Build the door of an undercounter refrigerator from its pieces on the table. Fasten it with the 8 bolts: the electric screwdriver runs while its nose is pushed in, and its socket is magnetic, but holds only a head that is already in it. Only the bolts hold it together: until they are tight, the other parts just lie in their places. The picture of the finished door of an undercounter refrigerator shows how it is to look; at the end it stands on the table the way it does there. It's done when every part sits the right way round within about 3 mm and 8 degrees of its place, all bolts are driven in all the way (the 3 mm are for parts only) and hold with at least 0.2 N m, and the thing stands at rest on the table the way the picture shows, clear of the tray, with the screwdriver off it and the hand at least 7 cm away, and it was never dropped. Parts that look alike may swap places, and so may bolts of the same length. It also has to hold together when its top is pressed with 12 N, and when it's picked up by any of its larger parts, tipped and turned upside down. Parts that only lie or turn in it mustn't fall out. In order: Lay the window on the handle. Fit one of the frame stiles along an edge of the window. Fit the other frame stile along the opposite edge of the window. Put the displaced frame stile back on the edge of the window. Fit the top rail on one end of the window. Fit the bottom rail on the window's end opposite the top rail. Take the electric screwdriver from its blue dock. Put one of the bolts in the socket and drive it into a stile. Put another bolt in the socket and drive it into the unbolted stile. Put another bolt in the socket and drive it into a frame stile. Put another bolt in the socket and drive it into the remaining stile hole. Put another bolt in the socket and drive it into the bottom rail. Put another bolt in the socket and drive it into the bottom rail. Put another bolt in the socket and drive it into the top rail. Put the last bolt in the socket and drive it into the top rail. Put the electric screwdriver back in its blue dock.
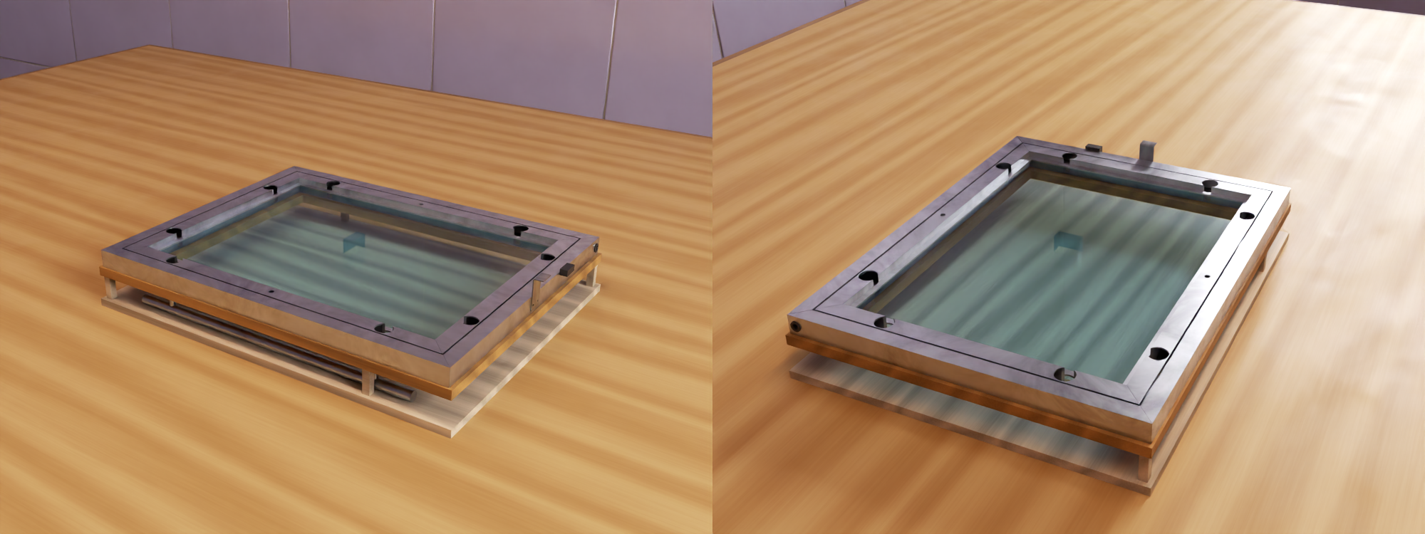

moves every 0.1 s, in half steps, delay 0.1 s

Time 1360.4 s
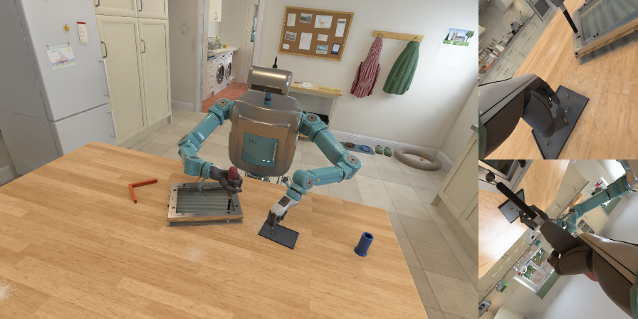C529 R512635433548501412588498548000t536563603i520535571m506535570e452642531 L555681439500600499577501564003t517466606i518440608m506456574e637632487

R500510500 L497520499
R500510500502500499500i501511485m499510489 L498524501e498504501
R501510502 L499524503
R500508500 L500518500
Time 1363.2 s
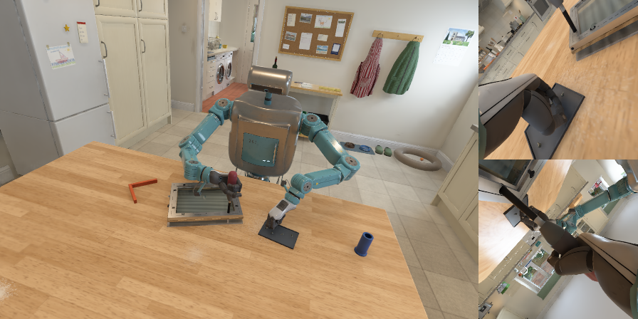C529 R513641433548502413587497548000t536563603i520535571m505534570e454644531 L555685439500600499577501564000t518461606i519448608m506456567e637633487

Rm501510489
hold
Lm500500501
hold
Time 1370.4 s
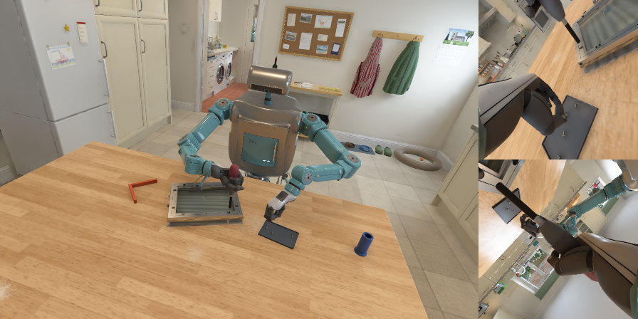C529 R515630436550500414586497550000t536563603i520535571m506534570e450639530 L549671436496599487583510555000t518460606i519447608m506457570e635629486

R535416538501492502500 L461452491472524506500
R538414540503492501500 L461454491472524506500e488484491
R538414540502490499500 L461456491474524505500
R536414540500490500500 L463456492474524505500
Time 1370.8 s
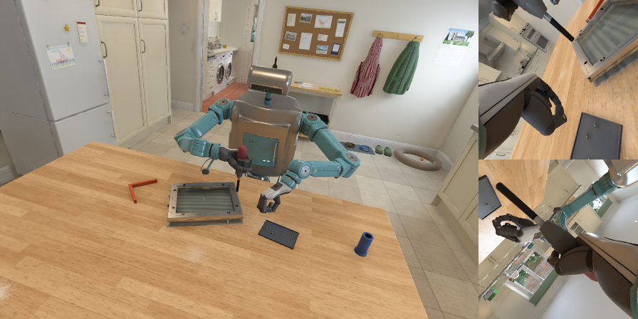C529 R523612444555500417583497555000t536563603i520535571m506534570e447631529 L541661433489594469591522536000t518460606i519447608m506457570e633626484

R536414540500490500500 L464458496472524506500
R533420539501490502500m500510489 L470462500472524506500
R532430535503492501500 L475472507472524506500
R525448527502494499500 L479480514472524506500
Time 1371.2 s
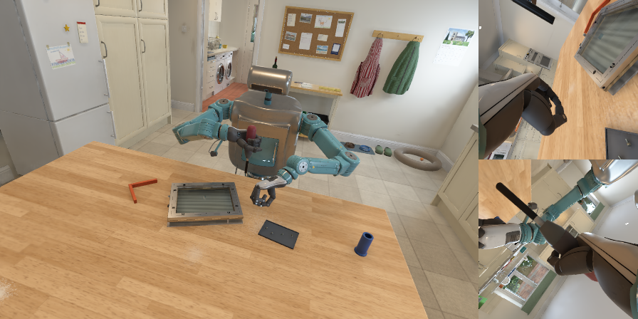C529 R530595452561501421579497561000t536563603i520535570m506534570e446621527 L533652431479586454594530514000t518460606i519447608m506457570e631625483

R517466517500496500500 L483484517474524505500
R508480510500496500500 L483484519474524505500
L483486519474524505500
L483486519474524505500
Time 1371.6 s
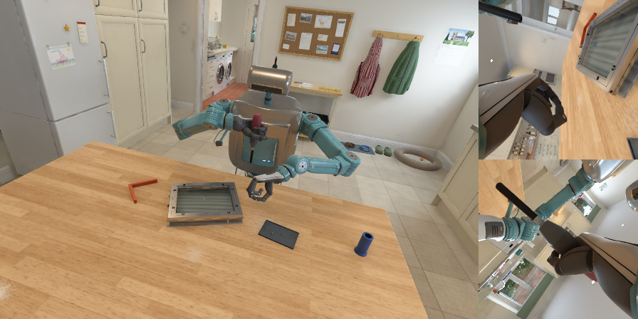C529 R533588456563500422578497563000t536563603i520535570m506534570e447619526 L529648434467575442593534491000t518460606i519447608m506457570e633626484

L485486518472524506500
L485484518472526506500
L486486520474526505500
L486486520474524505500
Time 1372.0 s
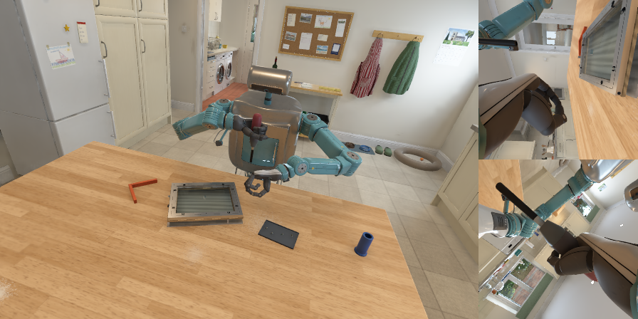C529 R533588455563500422578497563000t536563603i520535570m506534570e447619526 L525644438453561436588533467000t518460606i519447608m506457570e635624484

L487488522474524505500
L489490527472524506500
L493496532472524506500
L497504539472524506500
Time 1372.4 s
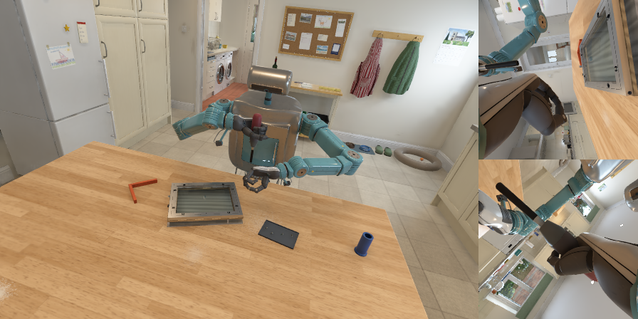C529 R533588455563500422578497563000t536563603i520535570m506534570e447619526 L521641444438545436578527444000t518460606i519447608m506457570e636627485

L502510546472524504500
L505512549472526504500
L509514548472526506500
L506516547472524506500
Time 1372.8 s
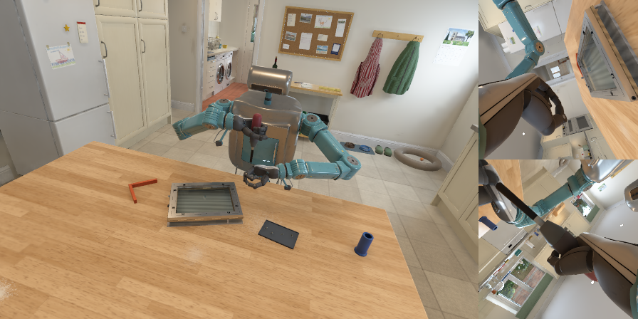C529 R533588455563500422578497563000t536563603i520535570m506534570e447619526 L521642452427532440567518428000t518460606i519447608m506457570e638638490

L506514547472524506500e506538521
Rm499510489 L505512543474522505500
L505512537478520504500
L504510528484516504500
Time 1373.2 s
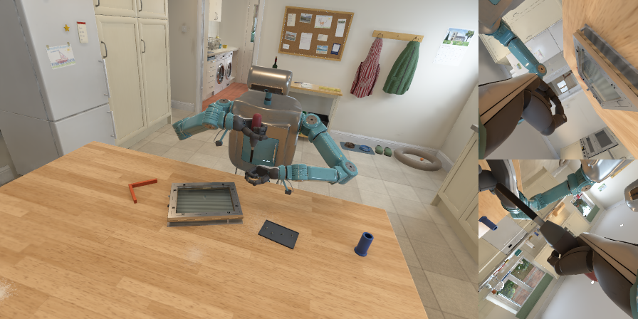C529 R533588455563500422578497563000t536563603i520535570m505534570e447619526 L522645462416518448553505416000t518460606i519447608m506457570e640645495

Ri502511485m500510489 L502506518488510502500
L502502510
L499500504498502501500
hold
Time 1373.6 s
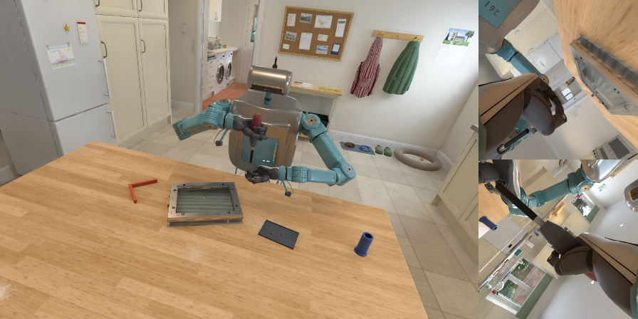C529 R533588455563500422578497563000t536563603i520535571m505534570e447619526 L522645466413513453548500412000t518460606i519447608m506457570e640647496

hold
Rm501510489
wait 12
Rm500510489
hold
hold
hold
hold
hold
hold
hold
hold
R500500500 L500500500499502498500
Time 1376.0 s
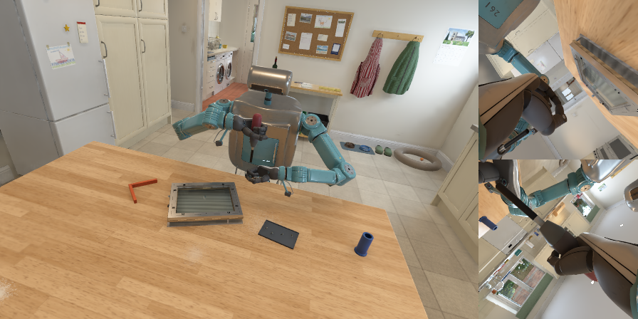C529 R533588455563500422578497563000t536563603i520535571m506534570e447619526 L522645466413514453548500412000t518460606i519447608m506457570e640647496

R501506502501496502500 L500500500499506498500
R501514504501490502500 L502500499500510500500
R505522507502484499500 L502500499498518501500
R506530506502480499500 L501500497497524499500
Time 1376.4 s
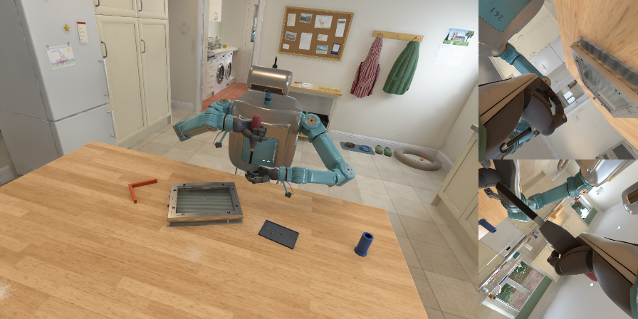C529 R534591456568500427573497568000t536563603i520535571m506534570e448621526 L522646466409514460540499409000t518460606i519447608m506457570e638648495

R507538508503476501500 L499500498497526499500
R506542506501474502500 L499498498498522501500t499500500
R508540505500476500500 L499498498498516501500
R508534505502482499500 L500498500498510501500
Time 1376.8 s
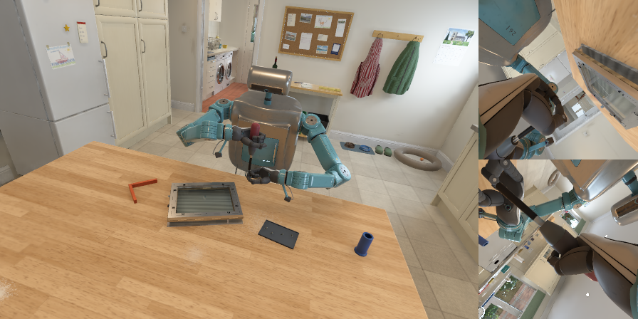C529 R535600458580500440560497580000t536563603i520535570m506534570e454626523 L522645466404513475525498403000t517460606i519447608m506457570e632648493

R506528504503488501500 L500500500
R503520501501492502500
R500514500
R500508500
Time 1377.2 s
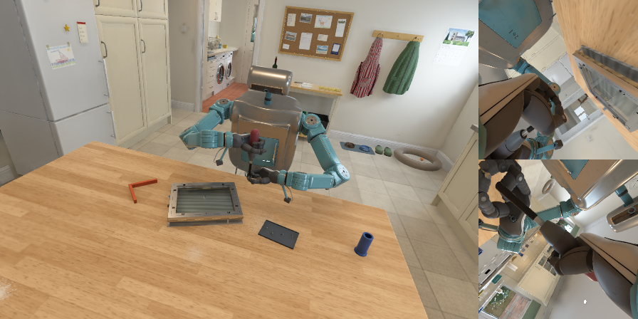C529 R536605459584500445555496584000t536563603i520535570m506534570e456629523 L522645466404513476523497403000t517461606i519447608m506457570e631648493

Rm499510490
hold
hold
hold
Rm500510489
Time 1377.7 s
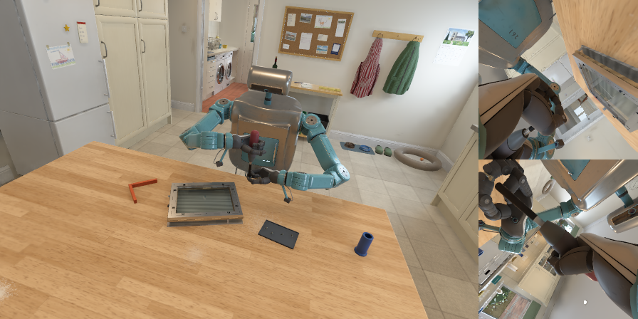C529 R536605459584500445555496584000t536563603i520535571m506535570e456629523 L522645466404513476524497403000t517461606i519447608m506457570e631648493

hold
Rm501510489
hold
hold
R500498500501500502500
hold
hold
hold
hold
hold
Ri502511486
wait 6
Lt501500500
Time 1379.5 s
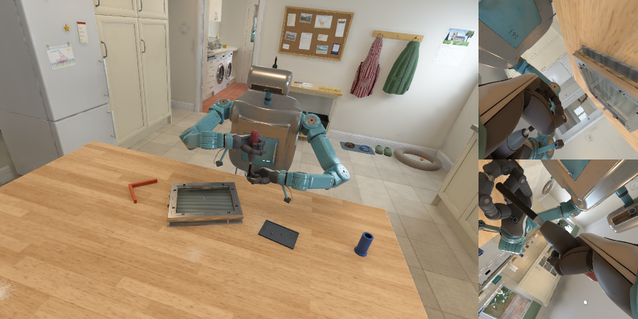C529 R536605459584500445555496584000t536563603i520535571m506535570e456629523 L522645466404513476523497403000t517461606i519447608m506457570e631648493

hold
hold
hold
hold
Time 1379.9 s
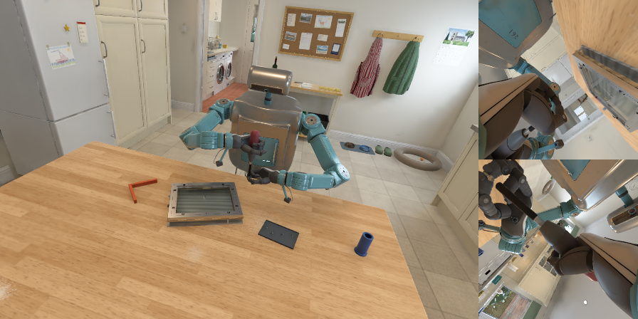C529 R536605459584500445555496584000t536563603i520535571m506535570e456629523 L522645466404513476523497403000t518461606i519448607m506457570e631648493

hold
hold
hold
hold
Ri502511485
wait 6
Rm500509488
hold
hold
L500498500
L500496500502496499500
L500496500502490499500t499499500e514494503
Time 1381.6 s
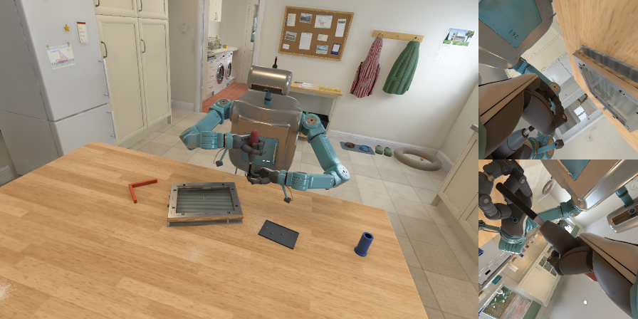C529 R536605459584500445555496584000t536563603i520535571m505534569e456629523 L522645466404513475524498403000t518461606i519448607m506457570e632648493

Rm500510489 L501496502503486501500
L502494499503488501500
Ri501511485 L500494500
R500500500 L500494500500498500500
